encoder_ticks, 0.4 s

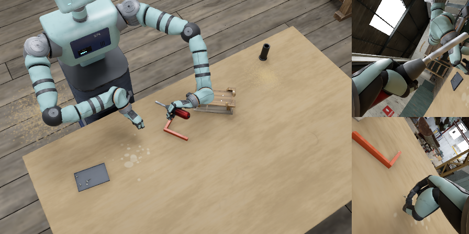R joints 76 30 -82 107 54 -91 108, 471 27 61, 9 -4 -100, 94 33 7, 0, tips 15 34 90, 16 45 91, 6 38 53. L joints 89 57 -111 67 14 84 12, 576 143 200, 22 -80 -56, 17 60 -79, 0, tips 13 -34 102, 18 -39 103, 4 -34 100. Torso joints 219. Base. Camera 1260 -231 1492, -44 27 -86, 51 86 0
2908,2389,1117,3266,2664,1007,3278,0,15,34,90,16,45,91,6,38,53,3058,2694,787,2811,2202,3003,2186,0,13,-34,102,18,-39,103,4,-34,100,219,0,0,2048

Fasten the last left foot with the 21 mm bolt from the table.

2941,2395,1095,3309,2638,1119,3117,0,15,39,87,17,40,89,6,38,53,3059,2694,786,2812,2202,3001,2188,0,7,-55,92,15,-20,91,5,-31,99,220,0,0,2048
